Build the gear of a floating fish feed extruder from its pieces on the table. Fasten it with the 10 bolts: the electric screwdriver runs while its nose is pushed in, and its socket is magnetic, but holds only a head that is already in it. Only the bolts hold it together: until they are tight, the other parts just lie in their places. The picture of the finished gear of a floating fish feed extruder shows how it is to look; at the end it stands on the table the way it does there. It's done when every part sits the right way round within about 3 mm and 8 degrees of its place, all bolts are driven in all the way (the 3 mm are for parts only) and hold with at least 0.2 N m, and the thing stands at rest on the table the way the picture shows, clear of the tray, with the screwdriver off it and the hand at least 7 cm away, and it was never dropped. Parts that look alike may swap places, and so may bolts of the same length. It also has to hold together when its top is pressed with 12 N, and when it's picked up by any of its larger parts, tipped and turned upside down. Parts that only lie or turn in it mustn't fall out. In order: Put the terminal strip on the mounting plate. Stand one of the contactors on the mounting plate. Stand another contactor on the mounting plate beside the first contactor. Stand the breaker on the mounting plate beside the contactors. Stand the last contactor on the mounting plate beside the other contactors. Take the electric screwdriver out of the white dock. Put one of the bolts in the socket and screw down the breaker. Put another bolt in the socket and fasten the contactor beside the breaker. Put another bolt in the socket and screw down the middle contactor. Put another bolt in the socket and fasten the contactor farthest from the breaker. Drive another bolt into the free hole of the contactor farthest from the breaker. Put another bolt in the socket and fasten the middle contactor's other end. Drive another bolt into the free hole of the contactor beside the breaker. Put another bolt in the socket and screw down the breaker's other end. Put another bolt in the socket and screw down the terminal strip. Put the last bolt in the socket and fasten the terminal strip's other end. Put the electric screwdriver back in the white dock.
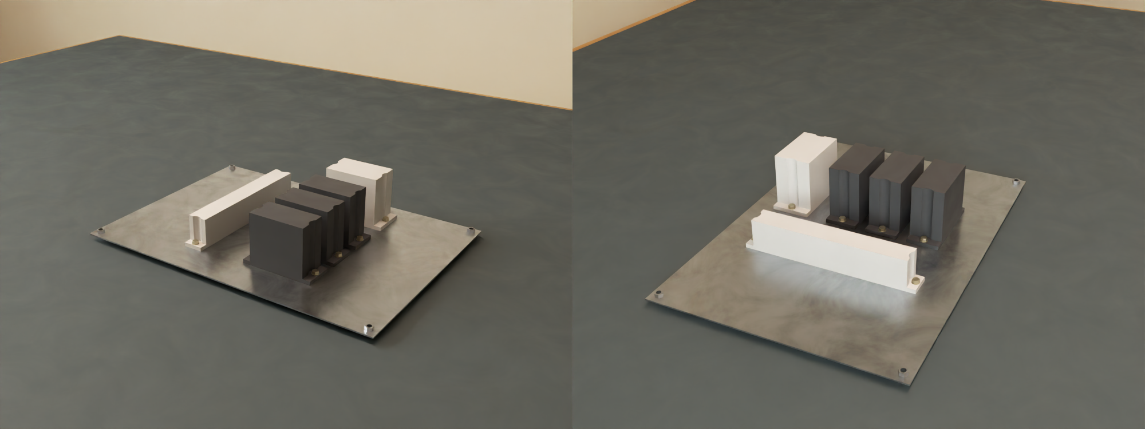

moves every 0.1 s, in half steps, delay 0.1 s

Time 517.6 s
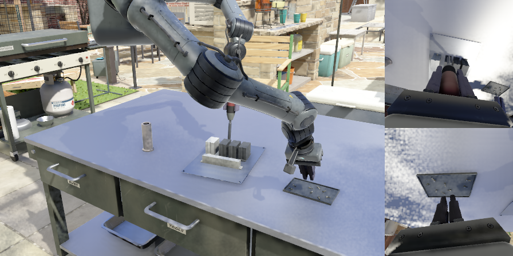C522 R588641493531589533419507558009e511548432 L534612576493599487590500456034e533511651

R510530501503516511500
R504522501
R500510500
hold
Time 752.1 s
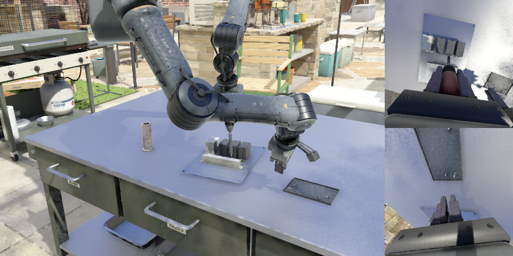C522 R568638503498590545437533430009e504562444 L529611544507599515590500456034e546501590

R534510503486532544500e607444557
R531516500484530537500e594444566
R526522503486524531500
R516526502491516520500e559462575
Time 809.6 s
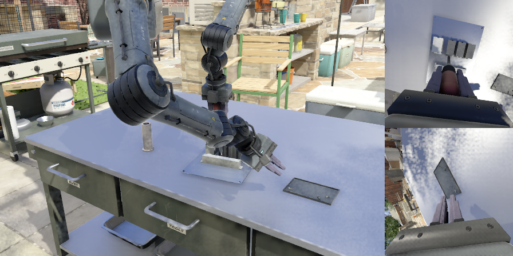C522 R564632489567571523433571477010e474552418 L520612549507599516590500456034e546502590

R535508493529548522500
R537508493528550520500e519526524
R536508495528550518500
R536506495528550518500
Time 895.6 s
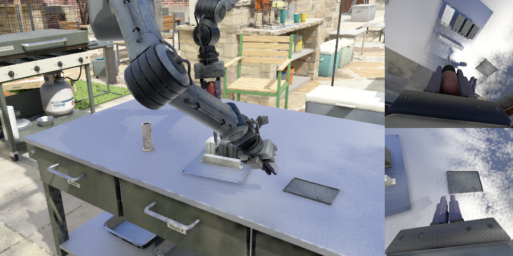C522 R562634490547582532583471451009e490542415 L511593539508599489597490478034e547496599

R578526471464478534500 L442516563514528493500
R577524473466476534500 L454524550510522494500
R568528477469478537500 L469540531505514495500
R561524481474480535500e614480617 L481546516503508497500e496536470
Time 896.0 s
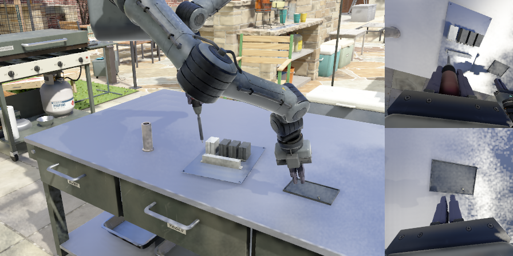C522 R579640483521597513595484473009e515542434 L499598551512599495590487459034e546499590

R552524485478482527500 L493548504501504496500
R541524486484486521500e571484614 L499546498499502498500
R519528492490492514500 L501538496e499546510
R507524498e517502546 L502526499
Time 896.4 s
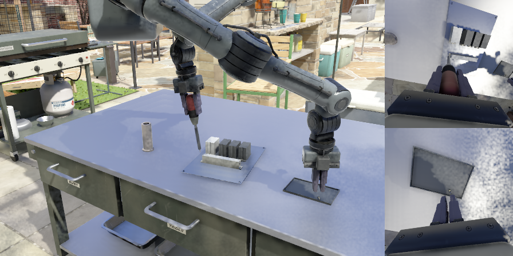C522 R590645480501600501599499485009e531540456 L498609552514599495589485456034e546508588

R497516497 L499512498
hold
hold
hold
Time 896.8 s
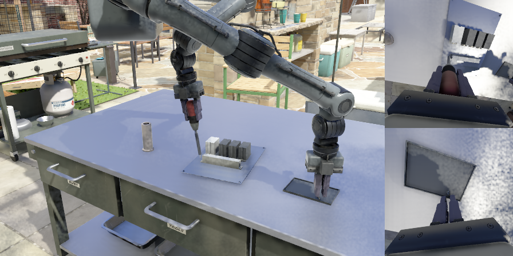C522 R590648479500600499599500486009e532539459 L498612551514599494589485456034e545510589

hold
L502498501
hold
hold
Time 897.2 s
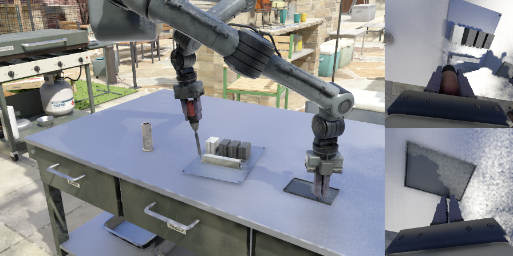C522 R590648479500600499599500486009e532539459 L498612551514599494589485456034e546509589

hold
hold
hold
hold
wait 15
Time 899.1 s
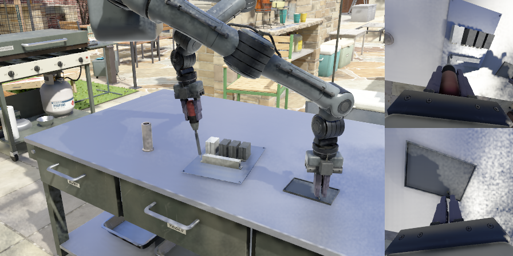C522 R590648479500600499599500486009e531539459 L498612551514599494589485456034e545509589

hold
hold
hold
hold
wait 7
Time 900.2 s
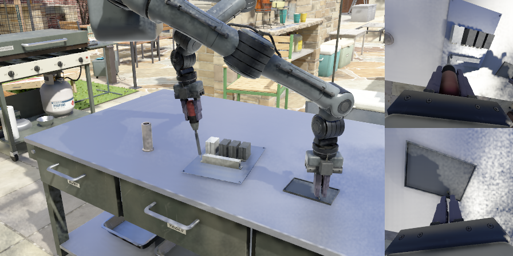C522 R590648479500600499599500486009e531539459 L498612551514599494589485456034e545509589

hold
hold
hold
hold
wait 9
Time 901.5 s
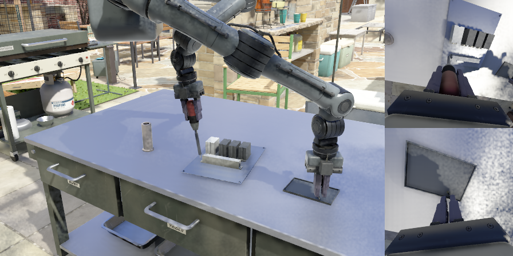C522 R590648479500600499599500486009e531539459 L498612551514599494589485456034e545509589

L504502499
L507506496
L507506496
L505504497501498498500
L504504499
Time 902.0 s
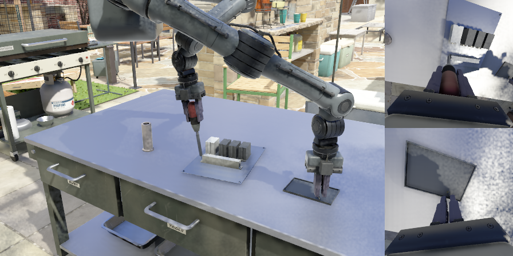C522 R590648479500600499599500486009e531539459 L500613551514599495589485457034e545510589

L502504499500500500500
L502502499
L500502500
hold
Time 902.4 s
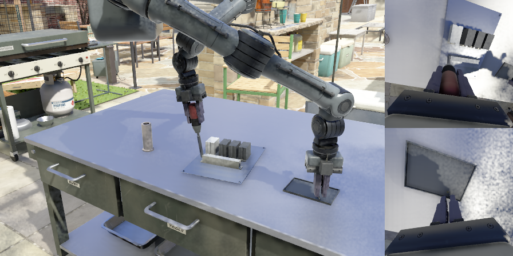C522 R590648480500600499599500486009e531539459 L500614551515599495589485457034e545511590

L496500501
L495498503
L497498503
hold
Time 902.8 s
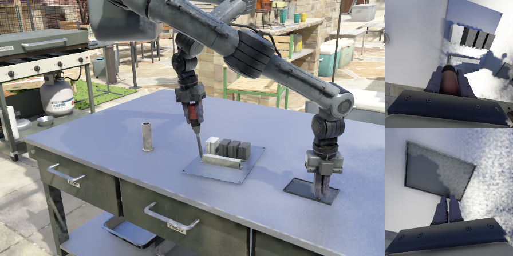C522 R590648479500600499599500486009e531539459 L499614551515599495589485457034e545511589

L502498499
L505498497
L504500499
L499500502
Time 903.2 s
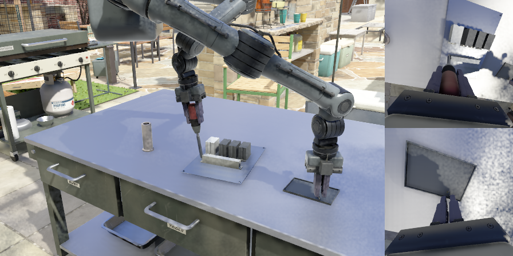C522 R590648479500600499599500486009e531539459 L500614551514599495589485457034e545511590

L495500503
hold
hold
L505500497502500507500
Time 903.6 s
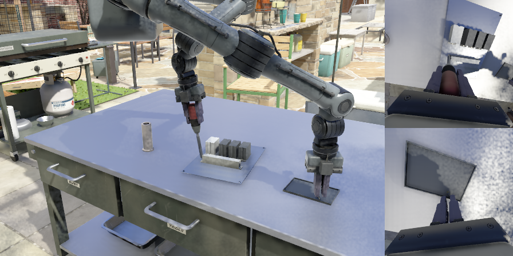C522 R590648479500600499599500486009e531539459 L499614551515599495589484457034e545511589

L512498495505500512500
L514500493505500512500
L514502493504500509500
hold
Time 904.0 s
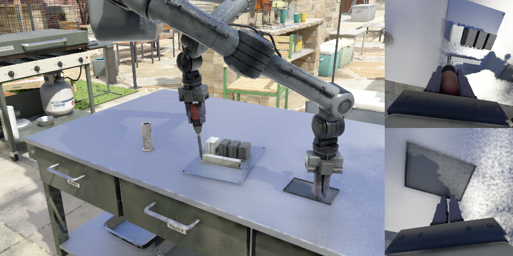C522 R590648480500600499599500486009e531539459 L502614550508600498590492456034e546510594

hold
hold
hold
hold
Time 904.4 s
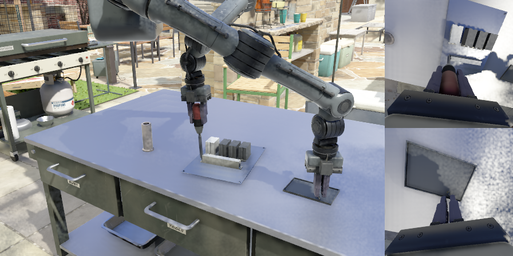C522 R590648479500600499599500486009e531539459 L502614550506600499590494456034e546510594

hold
hold
L502500499
L502496499
L498496499499500496500
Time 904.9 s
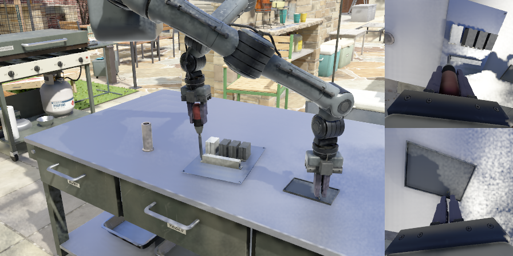C522 R590648480500600499599500486009e531539459 L502614550506600499590494456034e546509594

L491494504498500493500
R500500500 L486492507496500493500
L486492507496500493500
L489496503496500493500
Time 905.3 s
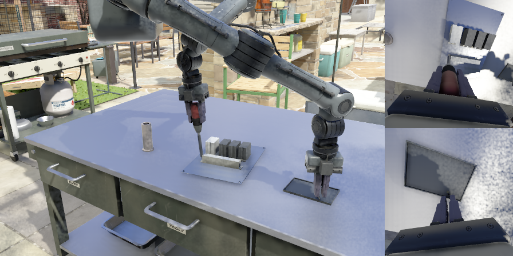C522 R590648479500600499599500486009e532539459 L500613551511599496589488457034e546510591

L493498502497500495500
L497498503
hold
L500498500
